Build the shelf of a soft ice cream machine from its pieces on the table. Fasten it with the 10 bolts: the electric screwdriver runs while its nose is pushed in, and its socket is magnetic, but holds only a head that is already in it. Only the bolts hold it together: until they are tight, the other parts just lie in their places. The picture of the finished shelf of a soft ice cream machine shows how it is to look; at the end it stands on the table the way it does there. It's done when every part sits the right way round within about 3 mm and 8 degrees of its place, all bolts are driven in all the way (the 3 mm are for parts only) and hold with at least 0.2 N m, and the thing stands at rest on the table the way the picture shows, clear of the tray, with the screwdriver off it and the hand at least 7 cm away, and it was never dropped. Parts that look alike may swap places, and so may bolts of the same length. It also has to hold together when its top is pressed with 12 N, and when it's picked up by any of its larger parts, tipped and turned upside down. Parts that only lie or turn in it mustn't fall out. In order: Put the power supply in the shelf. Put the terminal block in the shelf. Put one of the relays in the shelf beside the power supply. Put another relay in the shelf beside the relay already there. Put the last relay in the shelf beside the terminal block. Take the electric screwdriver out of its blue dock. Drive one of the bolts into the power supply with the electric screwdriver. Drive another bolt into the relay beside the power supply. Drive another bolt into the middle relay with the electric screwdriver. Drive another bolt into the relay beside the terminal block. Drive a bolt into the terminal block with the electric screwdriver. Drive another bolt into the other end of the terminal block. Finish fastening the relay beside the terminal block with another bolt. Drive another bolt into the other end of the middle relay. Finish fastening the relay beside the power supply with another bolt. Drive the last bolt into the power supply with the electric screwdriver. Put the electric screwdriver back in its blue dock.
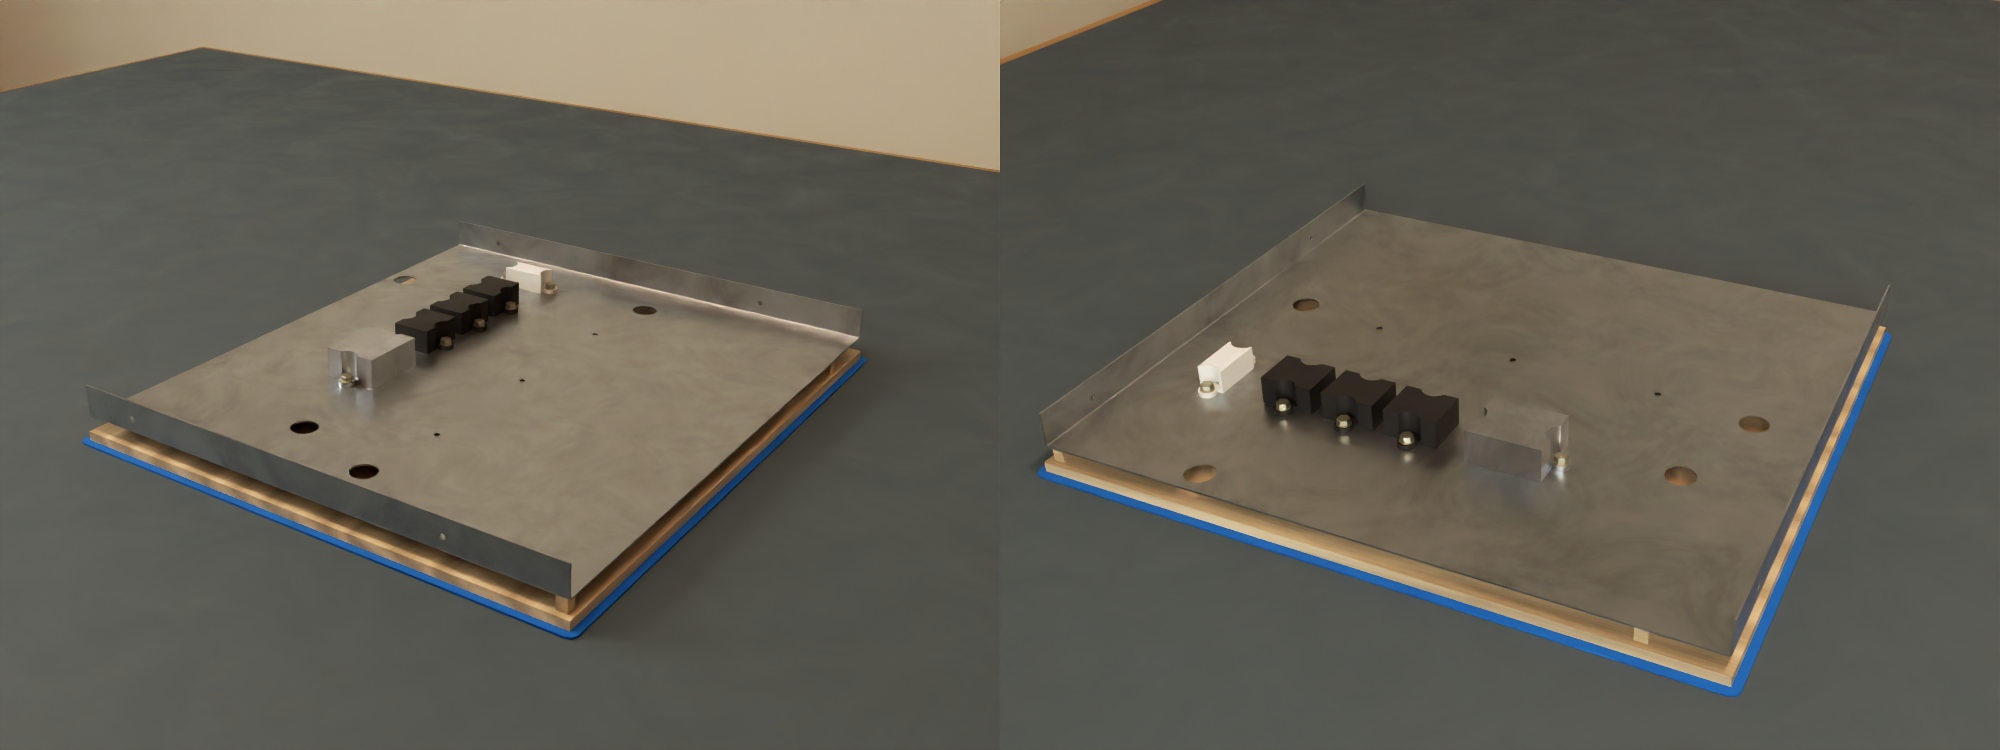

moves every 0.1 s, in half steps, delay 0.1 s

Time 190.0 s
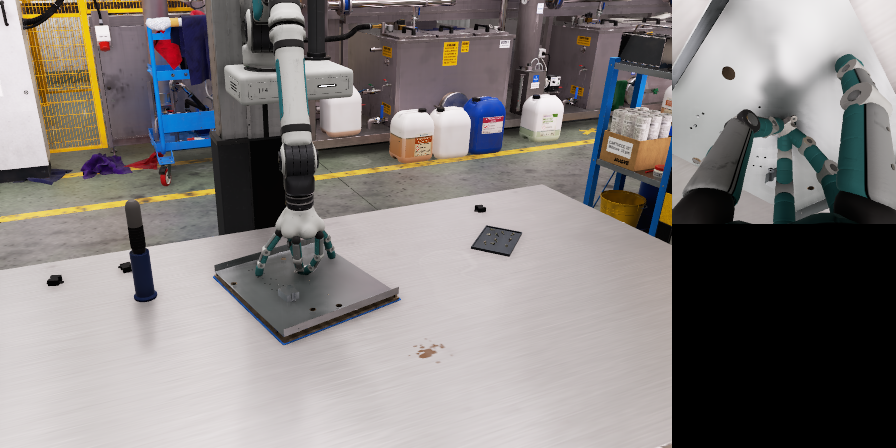C524 R481655541501600500546500411002t500487644i589471645m507508646r499504645l411471645e469506595

Rt498510494
Rt499507497m495494496r504496497
Rt500501499m499498499r501499499
Rt500499500m500500499r499500500
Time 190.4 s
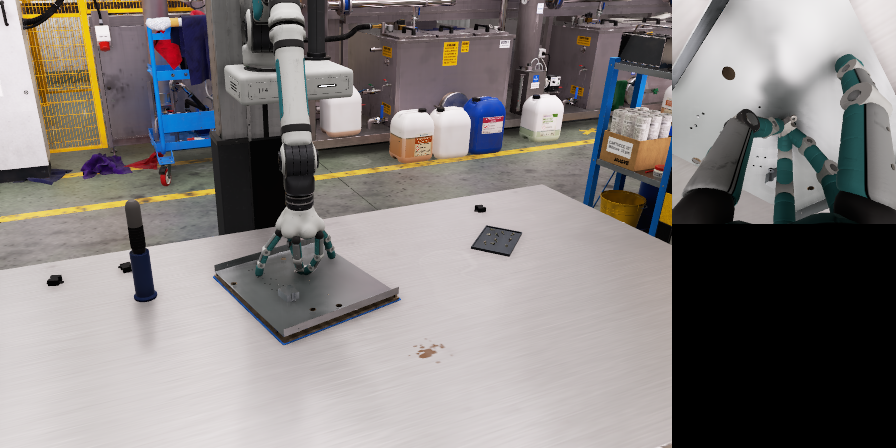C524 R481655541501600500546500411003t500487644i589471645m507509646r499504645l411471645e469506595

Rm500500499
Rt500499500m500500499r500501500
Rm500501500r500501500
Rt500496500i502499499m502503500r498504500l498499499
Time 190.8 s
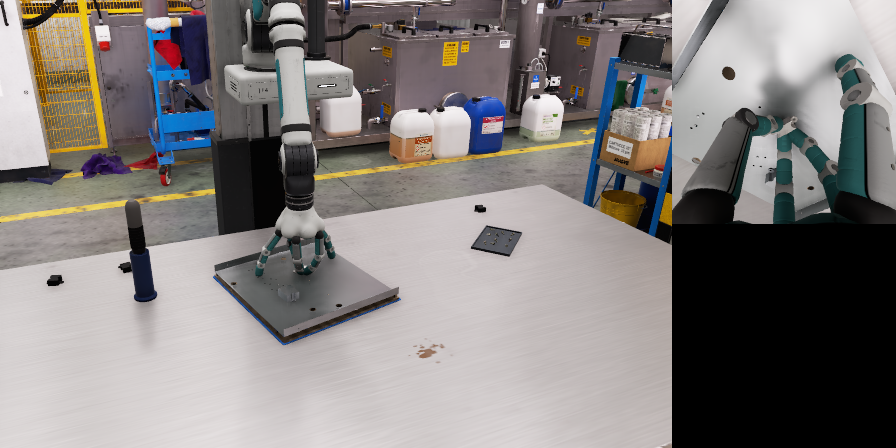C524 R481655541501600500546500411007t500484644i589471645m508510646r497505645l411471645e469506595

Rt500490501i511496494m505507500r493509501l489497495
Ri515495491m504507500r491512501l487496492
Rt500495501i515495490r492510501l487496492
Rt500499501i512496491l488496491
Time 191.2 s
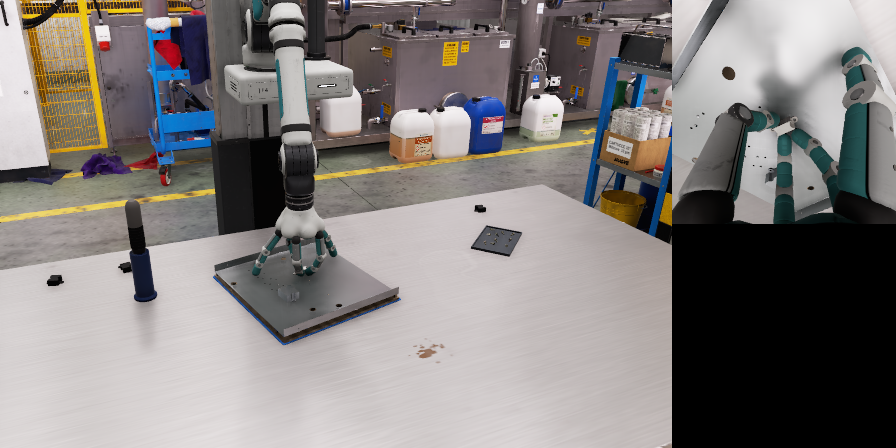C524 R481655541501600500546500411025t500475645i601467639m512516646r491514646l401468640e469506595

Rt500501501i509497493l491497493
Rt500502501i506498495l492497494
Ri503499497
R498496502t500502500l497499497
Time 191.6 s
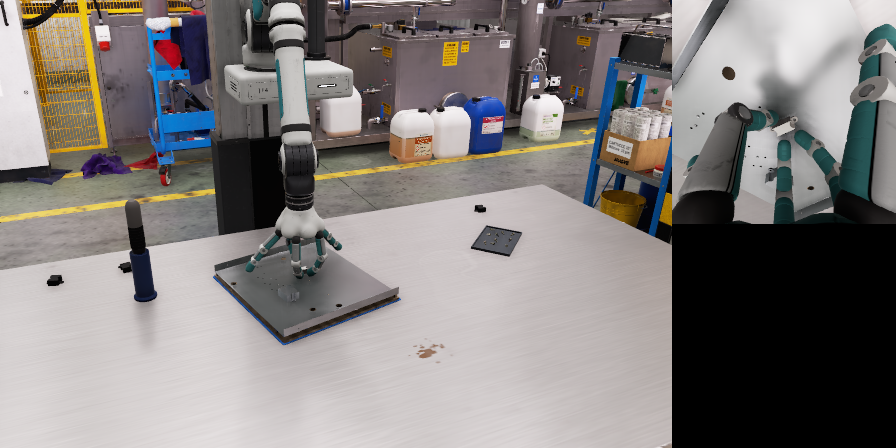C524 R481655541501600500546500411029t500476647i612464630m513518646r487518646l389464631e469506595

R498494502t500501500i502499498
R498494502i502499498
R498494502i504499497
R498490502i501500499
